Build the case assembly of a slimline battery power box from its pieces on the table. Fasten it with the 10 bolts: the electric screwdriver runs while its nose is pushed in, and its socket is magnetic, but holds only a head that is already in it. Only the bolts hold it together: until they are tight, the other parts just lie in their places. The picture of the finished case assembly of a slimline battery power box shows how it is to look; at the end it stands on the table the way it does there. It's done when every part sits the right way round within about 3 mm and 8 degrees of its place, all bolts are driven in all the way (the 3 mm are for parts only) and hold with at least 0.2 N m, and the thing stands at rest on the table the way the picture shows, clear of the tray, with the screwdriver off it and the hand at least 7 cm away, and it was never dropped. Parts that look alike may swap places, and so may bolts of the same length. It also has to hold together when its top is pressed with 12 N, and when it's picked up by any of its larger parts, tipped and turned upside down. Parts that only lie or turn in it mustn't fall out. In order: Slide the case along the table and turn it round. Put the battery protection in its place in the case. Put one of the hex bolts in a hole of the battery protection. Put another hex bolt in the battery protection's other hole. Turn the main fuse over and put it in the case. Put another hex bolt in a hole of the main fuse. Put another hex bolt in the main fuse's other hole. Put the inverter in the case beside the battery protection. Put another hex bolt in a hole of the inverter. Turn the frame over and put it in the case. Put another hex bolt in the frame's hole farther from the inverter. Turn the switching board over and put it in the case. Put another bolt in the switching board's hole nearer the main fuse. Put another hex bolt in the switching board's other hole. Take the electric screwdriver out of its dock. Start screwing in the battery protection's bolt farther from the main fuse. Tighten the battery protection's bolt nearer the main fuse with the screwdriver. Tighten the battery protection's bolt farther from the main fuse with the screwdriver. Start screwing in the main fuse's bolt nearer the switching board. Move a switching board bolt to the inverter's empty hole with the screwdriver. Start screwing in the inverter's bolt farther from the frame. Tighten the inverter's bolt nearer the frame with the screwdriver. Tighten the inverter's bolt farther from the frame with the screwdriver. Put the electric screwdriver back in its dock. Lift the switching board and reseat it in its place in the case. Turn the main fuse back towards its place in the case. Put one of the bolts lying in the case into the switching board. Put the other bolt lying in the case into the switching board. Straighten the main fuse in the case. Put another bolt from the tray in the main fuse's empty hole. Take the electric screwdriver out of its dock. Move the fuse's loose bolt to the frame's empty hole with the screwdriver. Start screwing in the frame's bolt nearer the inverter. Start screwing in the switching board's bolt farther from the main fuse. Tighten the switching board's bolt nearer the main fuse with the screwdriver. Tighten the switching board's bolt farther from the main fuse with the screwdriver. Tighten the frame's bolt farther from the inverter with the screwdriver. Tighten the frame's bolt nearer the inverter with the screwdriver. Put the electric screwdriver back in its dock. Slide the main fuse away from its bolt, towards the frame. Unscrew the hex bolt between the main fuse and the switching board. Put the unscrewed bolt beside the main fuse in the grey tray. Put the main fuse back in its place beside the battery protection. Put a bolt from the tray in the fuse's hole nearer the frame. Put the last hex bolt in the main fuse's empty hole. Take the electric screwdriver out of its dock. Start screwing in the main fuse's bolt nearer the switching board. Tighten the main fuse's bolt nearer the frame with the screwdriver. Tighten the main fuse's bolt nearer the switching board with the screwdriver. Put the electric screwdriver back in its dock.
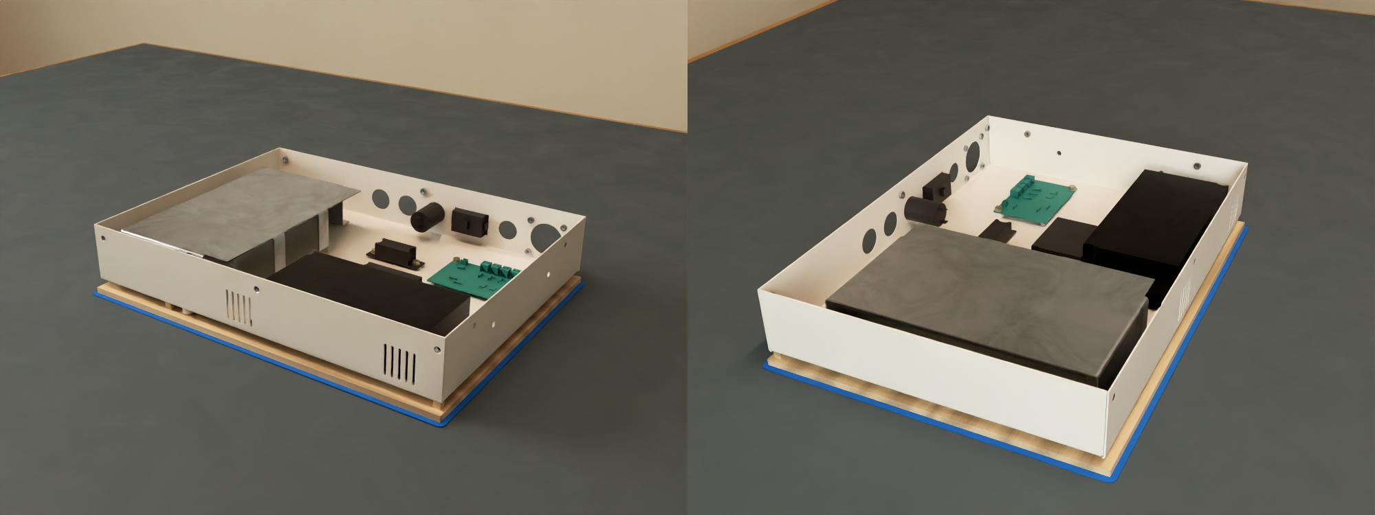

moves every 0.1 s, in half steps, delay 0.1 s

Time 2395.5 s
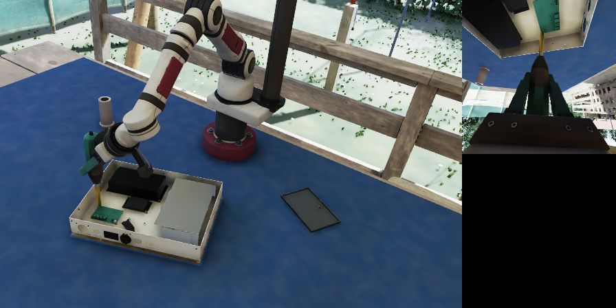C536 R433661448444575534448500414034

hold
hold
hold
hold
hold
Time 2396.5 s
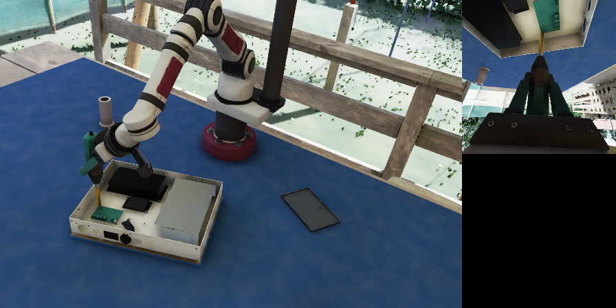C536 R433661448444575534448500414034

hold
hold
hold
hold
hold
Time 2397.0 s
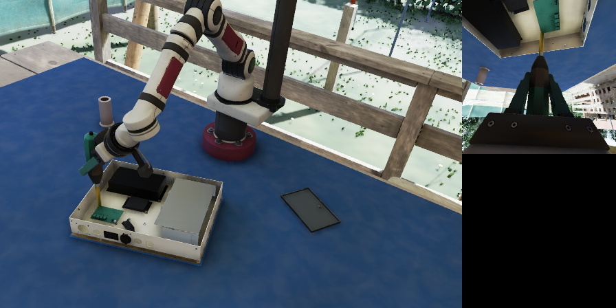C536 R433661448444575534448500414034

hold
hold
hold
hold
hold
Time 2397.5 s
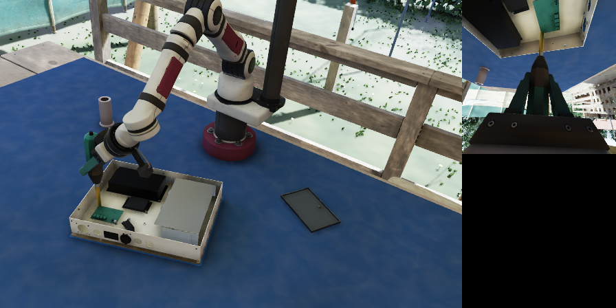C536 R433661448444575534448500414034

hold
hold
hold
hold
hold
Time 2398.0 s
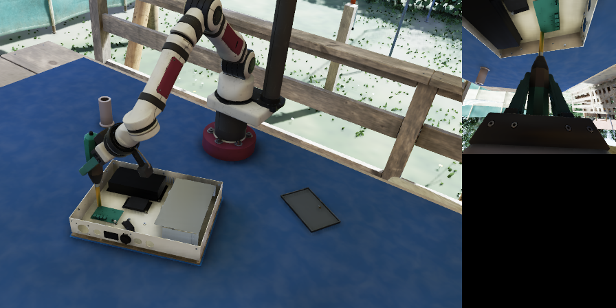C536 R433661448444575534448500414034

hold
hold
hold
hold
hold
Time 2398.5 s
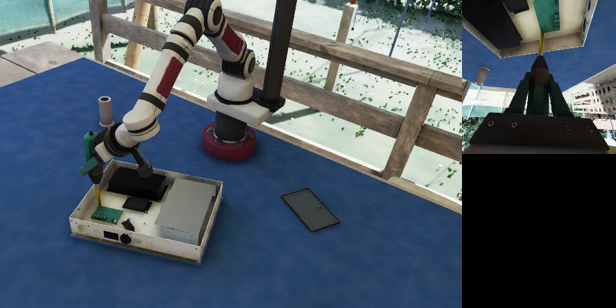C536 R433661448444575534448500414034

hold
hold
hold
hold
hold
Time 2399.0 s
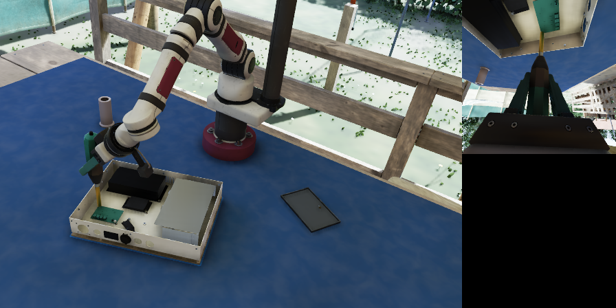C536 R433661448444575534448500414034

hold
hold
hold
hold
hold
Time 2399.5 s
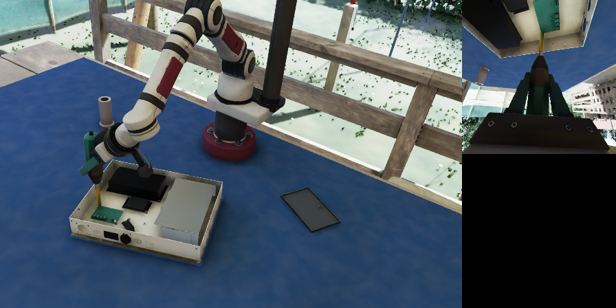C536 R433661448444575534448500414034

hold
hold
hold
hold
hold
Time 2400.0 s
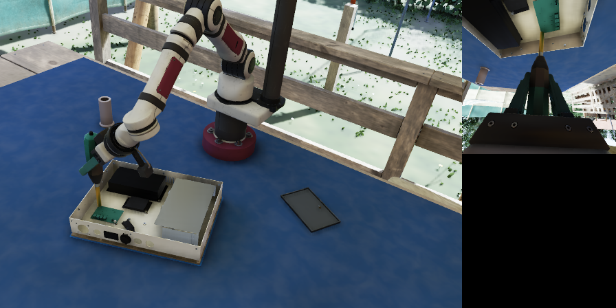C536 R433661448444575534448500414034

hold
hold
hold
hold
hold
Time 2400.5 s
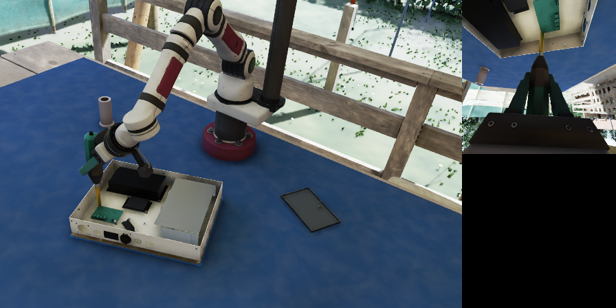C536 R433661448444575534448500414034

hold
hold
R502494501
R502488501
R502476497
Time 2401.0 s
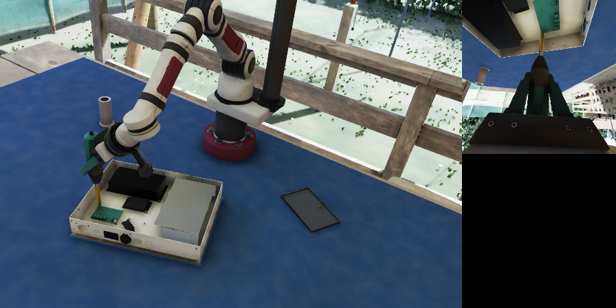C536 R433660448444575534448500414034

R505466489500498500500
R520466475500496500500
R535470459500492500500
R545476451500490500500
R548480451500490500500
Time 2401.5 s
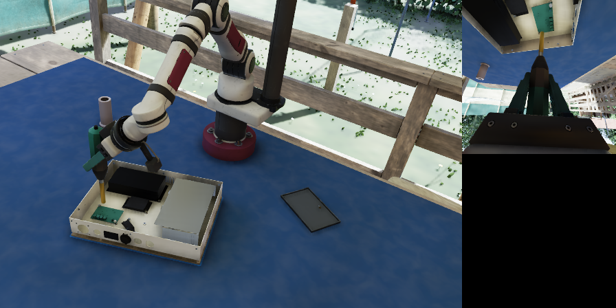C536 R438653442442575532452500412034

R539494464500492500500
R524510480
R510514493
R502510497
hold
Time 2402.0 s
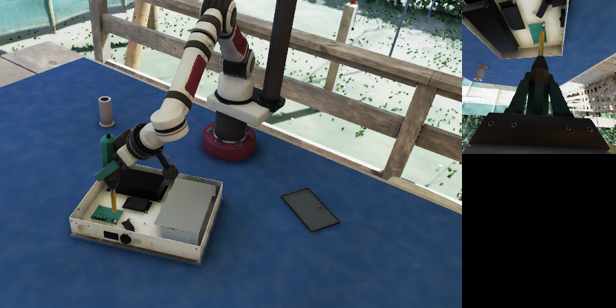C536 R445653435441575530456500410034

hold
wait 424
R500504500
R498514499
R498520499
R501522498
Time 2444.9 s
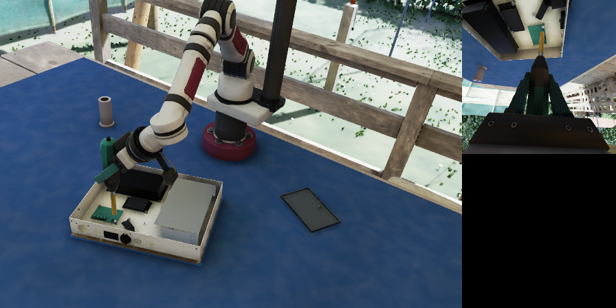C536 R445655435441575530456501410034

R502518501
R502508501
hold
hold
hold
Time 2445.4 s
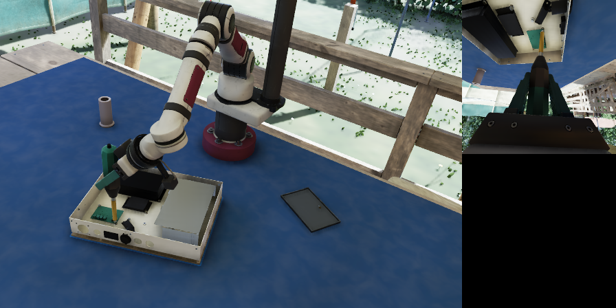C536 R445659435441575529456500410034

hold
hold
hold
hold
R501498498
hold
R501500498
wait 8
R501500498
R500506497
R498510499
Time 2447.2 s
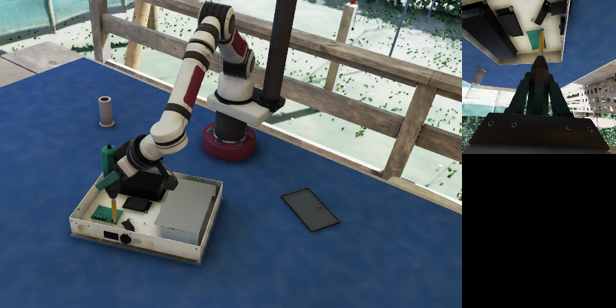C536 R445659435441575530456501410034

R500508500
hold
hold
hold
R502502501
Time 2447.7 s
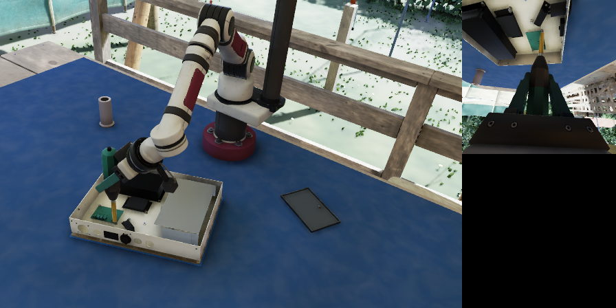C536 R445661434440575530456500410034

R501498498
hold
hold
hold
hold
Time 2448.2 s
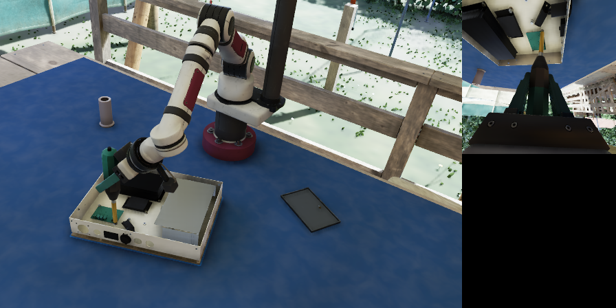C536 R445661435441575530456501410034

hold
hold
hold
hold
hold
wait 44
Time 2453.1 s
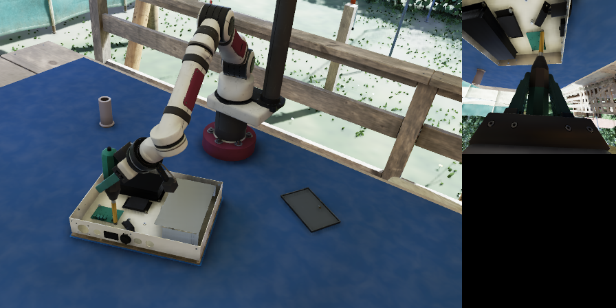C536 R445661435441575530456501410034

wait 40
R500500500
R500502500
R500504500
R500498500
hold
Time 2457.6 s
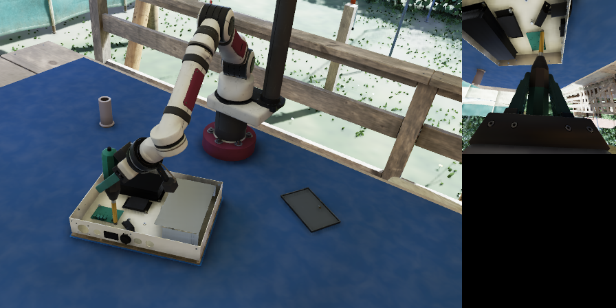C536 R445661435441575530456501410034

hold
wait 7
R500502500
R500506500
R498508499
R497510500
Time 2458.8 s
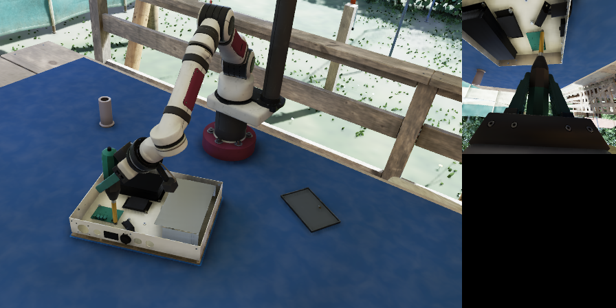C536 R445661435441575530456501410034

hold
hold
R500506500
hold
R500506500499500502500
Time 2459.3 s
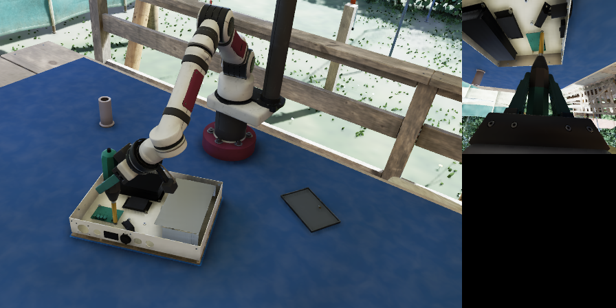C536 R445662435441575530456501410034

hold
R500506500
hold
R500508500
hold
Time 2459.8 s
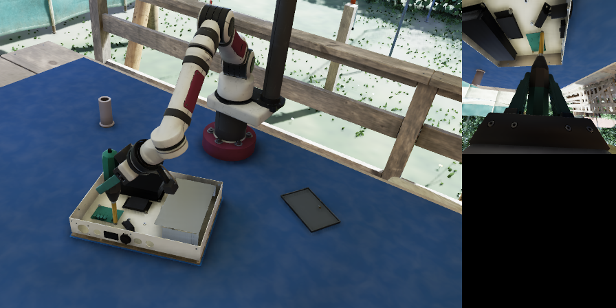C536 R445662435441575530456501410034

hold
hold
hold
hold
R498508499
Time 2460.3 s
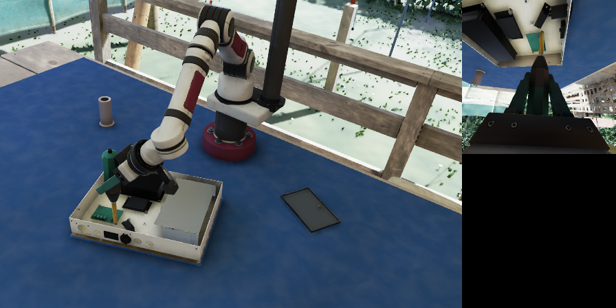C536 R445662435440575530456501410034

hold
R499508502
hold
hold
hold
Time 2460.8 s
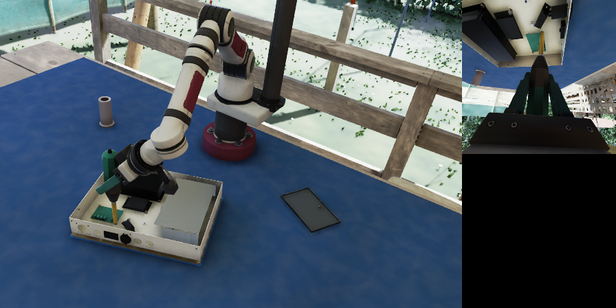C536 R445662435441575530456501410034

hold
hold
hold
hold
R500506500
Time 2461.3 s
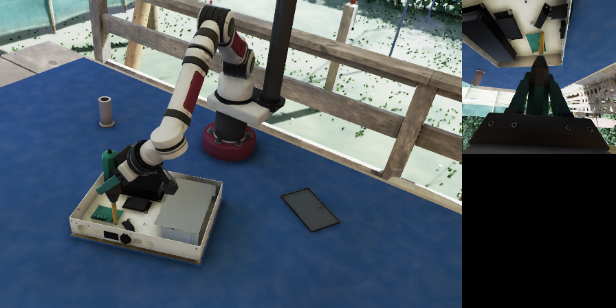C536 R445662435441575530456501410034

hold
R500506500
hold
hold
hold
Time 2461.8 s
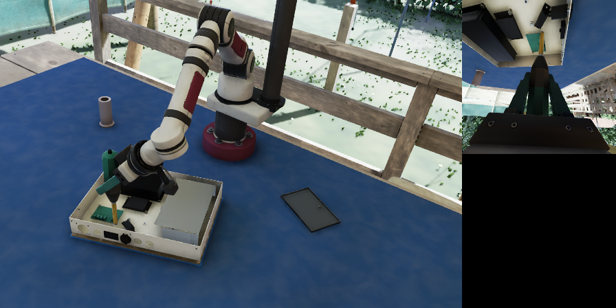C536 R445662435441575530456501410034

hold
hold
hold
hold
hold
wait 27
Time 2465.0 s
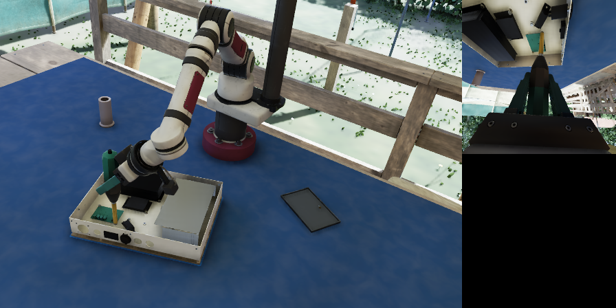C536 R445662435441575530456501410034

hold
hold
hold
hold
hold
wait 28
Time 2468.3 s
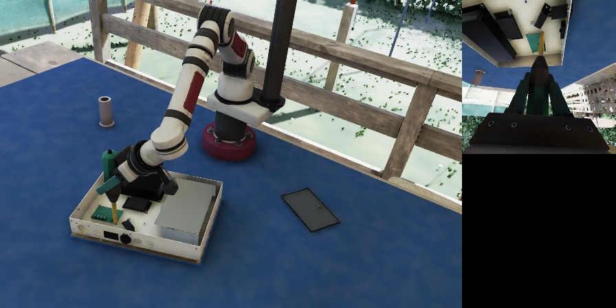C536 R445662435441575530456501410034

hold
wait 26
R500504500
R500490500
R499474502
R494468505
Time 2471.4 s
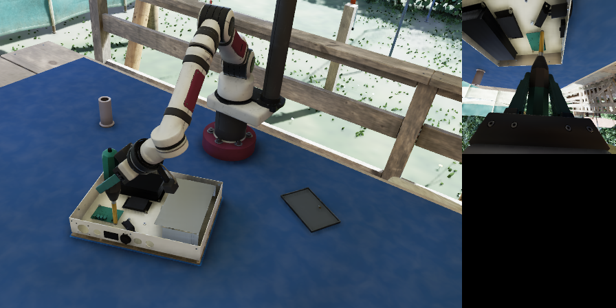C536 R445661435440575530456501410034

R489466512500502500500
R474478528500506500500
R458488544499508502500
R455494549499510502500
R463498545500510500500
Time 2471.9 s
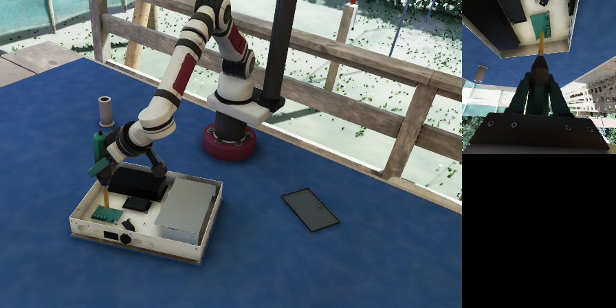C536 R438655442442575531452499412034

R475510531
R485520517502502501500
R494518508
R498510503
R500504500
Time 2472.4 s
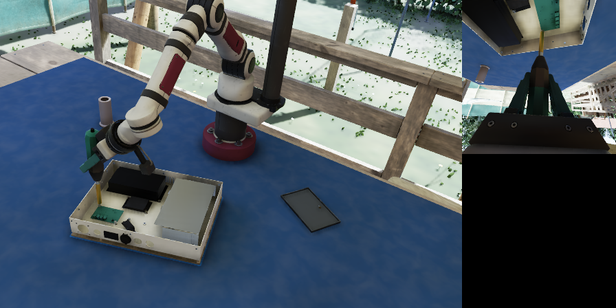C536 R433659448443575534449500414034

hold
hold
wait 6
R500502497
R500504497
R500506500
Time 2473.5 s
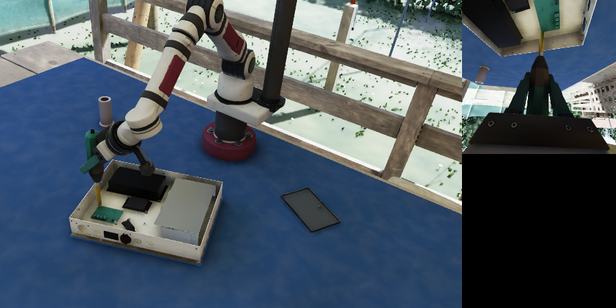C536 R433660448443575534449500414034

R499508502
R499508502
R499510502
R499510502
R499510502
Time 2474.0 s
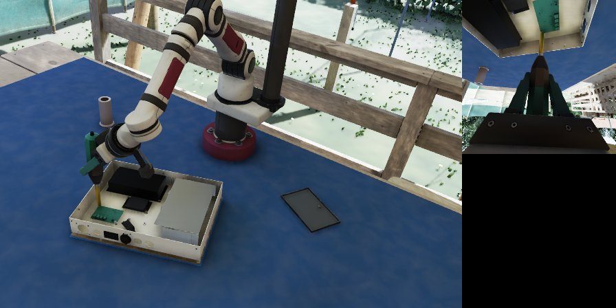C536 R433661448443575534449500414034

hold
hold
hold
hold
R499506502
